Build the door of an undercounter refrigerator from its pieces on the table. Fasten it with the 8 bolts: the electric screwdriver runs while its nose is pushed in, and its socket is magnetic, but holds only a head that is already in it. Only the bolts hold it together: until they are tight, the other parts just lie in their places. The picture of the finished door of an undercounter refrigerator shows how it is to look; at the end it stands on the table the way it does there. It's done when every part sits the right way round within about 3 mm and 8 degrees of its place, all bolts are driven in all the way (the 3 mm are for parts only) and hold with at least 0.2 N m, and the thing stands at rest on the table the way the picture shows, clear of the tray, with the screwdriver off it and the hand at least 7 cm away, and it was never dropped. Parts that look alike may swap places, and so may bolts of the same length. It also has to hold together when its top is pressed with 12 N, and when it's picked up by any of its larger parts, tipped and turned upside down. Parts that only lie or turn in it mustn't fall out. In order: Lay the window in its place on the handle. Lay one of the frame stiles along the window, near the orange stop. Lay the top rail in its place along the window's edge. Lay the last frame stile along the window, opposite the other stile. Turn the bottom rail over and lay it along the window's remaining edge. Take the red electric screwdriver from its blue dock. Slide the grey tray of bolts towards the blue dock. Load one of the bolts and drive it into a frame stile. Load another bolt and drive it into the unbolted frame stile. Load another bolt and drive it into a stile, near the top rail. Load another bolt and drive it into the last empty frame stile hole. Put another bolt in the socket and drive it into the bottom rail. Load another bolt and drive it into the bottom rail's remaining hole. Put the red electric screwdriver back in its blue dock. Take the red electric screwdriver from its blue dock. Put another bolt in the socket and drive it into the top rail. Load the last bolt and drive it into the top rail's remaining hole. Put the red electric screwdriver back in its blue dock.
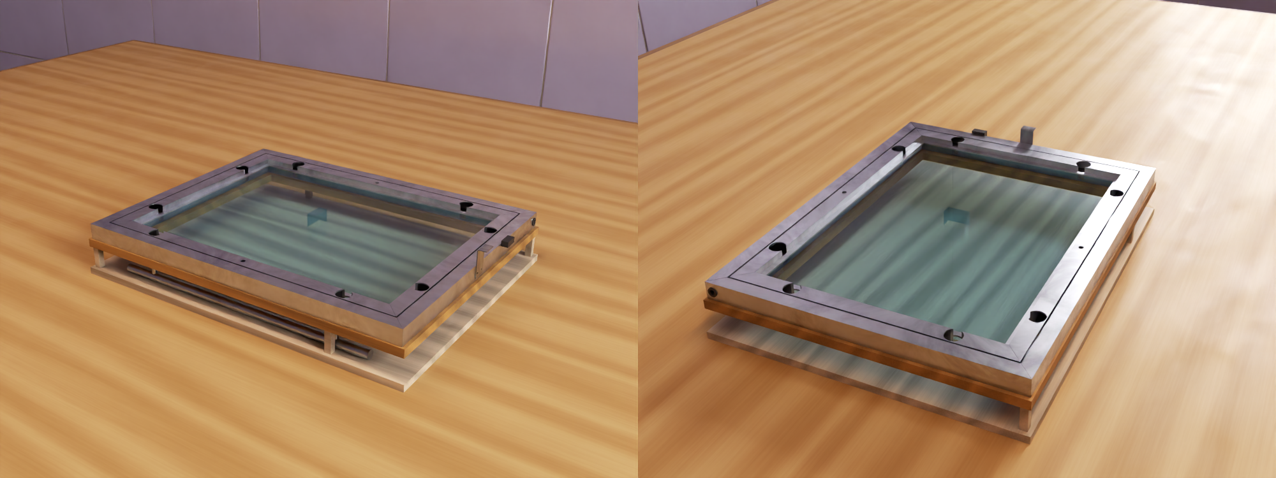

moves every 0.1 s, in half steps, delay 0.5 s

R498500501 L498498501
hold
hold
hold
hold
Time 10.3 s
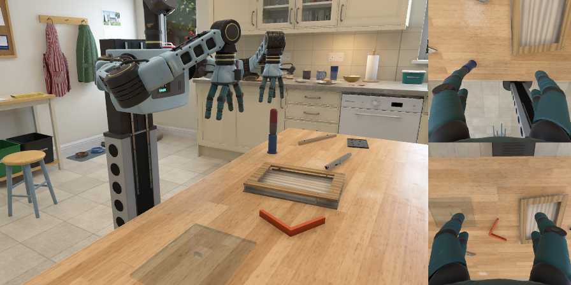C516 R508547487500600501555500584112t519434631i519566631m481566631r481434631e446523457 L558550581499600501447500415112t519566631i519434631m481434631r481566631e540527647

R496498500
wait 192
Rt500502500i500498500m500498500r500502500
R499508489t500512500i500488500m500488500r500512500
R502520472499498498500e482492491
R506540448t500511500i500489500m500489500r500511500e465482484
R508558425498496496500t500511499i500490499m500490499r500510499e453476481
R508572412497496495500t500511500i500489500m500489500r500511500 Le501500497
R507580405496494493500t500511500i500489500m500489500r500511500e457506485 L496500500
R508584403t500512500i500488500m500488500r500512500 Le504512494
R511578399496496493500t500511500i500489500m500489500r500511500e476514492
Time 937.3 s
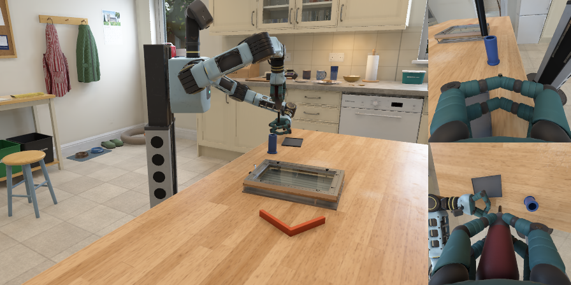C516 R575561638511597522460525412007t519489629i519512629m481512629r481488629e540502554 L580607655458535416412505546000t519505608i519496608m481495608r481505608e532563717

Ri503481490m503482491r503520489 L497498499
R496496497502500499500i503481490m503482491r503520489 L497498499500498500500
Ri503481490m503482491r503520489
Ri503481490m503482491r503520489
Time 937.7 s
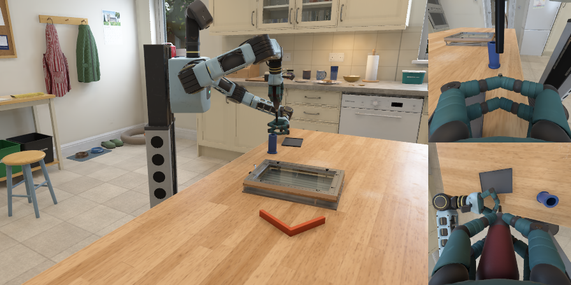C516 R575563650511597523460526412007t519489629i519512629m481512629r481488629e542503564 L580607657461526411408500540000t519505608i519496608m481495608r481505608e529565719

Ri503481490m503482491r503520489
Ri503481490m503482491r503520489
Ri503481490m503482491r503520489
Ri503481490m503482491r503520489
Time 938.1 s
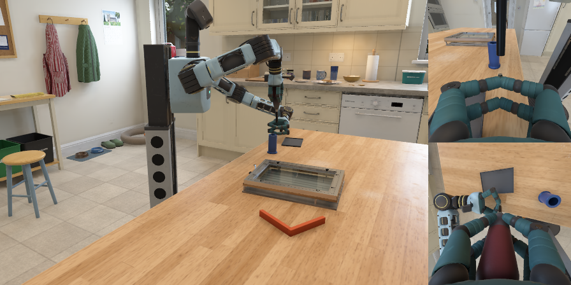C516 R575563650512596523460526412007t519489629i519512629m481512629r481488629e542503564 L580607657462526411408500540000t519505608i519496608m481495608r481505608e529565719

Ri503481490m503482491r503520489
Ri503481490m503482491r503520489
Ri503481490m503482491r503520489
Ri503481490m503482491r503520489
Ri503481490m503482491r503520489
Ri503481490m503482491r503520489
Ri503481490m503482491r503520489
Ri503481490m503482491r503520489
Ri503481490m503482491r503520489
Ri503481490m503482491r503520489
Ri503481490m503482491r503520489
Ri503481490m503482491r503520489
Ri503481490m503482491r503520489
Ri503481489m503482491r503520489
Ri503481489m503482491r503520489
Ri503481490m503482491r503520489
Ri503481490m503482491r503520489
Ri503481490m503482491r503520489
Ri503481490m503482491r503520489
Ri503481490m503482491r503520489
Ri503481490m503482491r503520489
Ri503481490m503482491r503520489
R499498498i503481490m503482491r503520489
R500504500i503481490m503482491r503520489
R498514501i503481490m503482491r503520489
R499522503i503481490m503482491r503520489
R499526503i503481490m503482491r503520489
R501522502i503481490m503482491r503520489
R501516502i503481490m503482491r503520489
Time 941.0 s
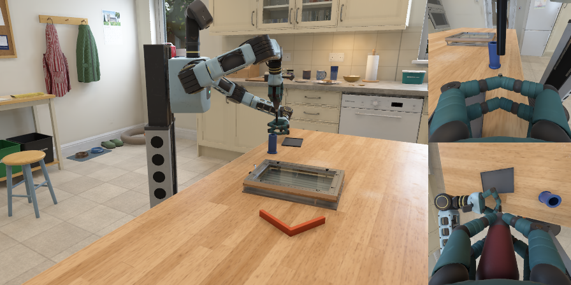C516 R575563650512596524460527412007t519489629i519512629m481512629r481489629e542503564 L580607657462526411408500539000t519505608i519496608m481495608r481505608e529565719

R498510501i503481490m503482491r503520489 L497496499i500513486
R498506501500502500500i503481490m503482491r503520489
R496502497502520504500i503481490m503482491r503520489
R497500495504544509500i503481490m503482491r503520489
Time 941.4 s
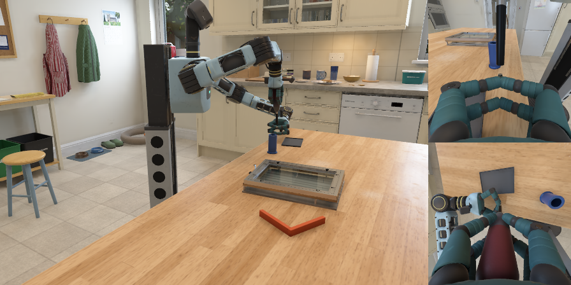C516 R575566651512596524460527412007t519489629i519512629m481512629r481489629e543505565 L580607657462526411408500539000t519505608i519496608m481495608r481505608e529565719

R496500495507564514500i503481490m503482491r503520489
R493498499508572516500i503481490m503482491r503520489e493484512
R495498503508574516500i503481490m503482491r503520489
R497500504506574517500i503481490m503482491r503520489
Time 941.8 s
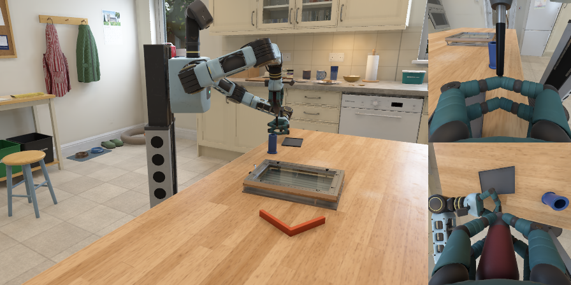C516 R575569651512596524460527412007t519489629i519512629m481512629r481489629e543506566 L580607657462526411408500539000t519505608i519496608m481495608r481505608e529565719

R502500504508572516500i503481490m503482491r503520489
R504500500508572516500i503481490m503482491r503520489
R503500496508574516500i503481490m503482491r503520489
R501498493508574516500i503481490m503482491r503520489
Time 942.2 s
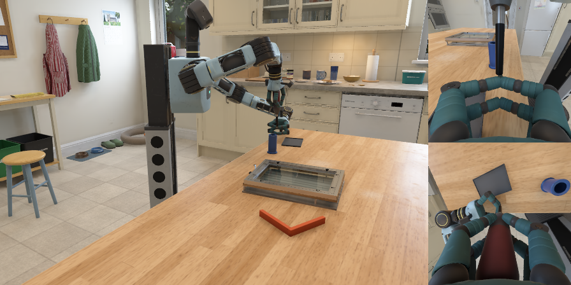C516 R575569651512596523433525430007t519489629i519512629m481512629r481489629e542504566 L580607657462525411408500539000t519505608i519496608m481495608r481505608e529565719

R496498493508574516500i503481490m503482491r503520489
R493500495508574516500i503481490m503482491r503520489
R495498498506574517500i503481490m503482491r503520489
R496498502506574517500i503481490m503482491r503520489
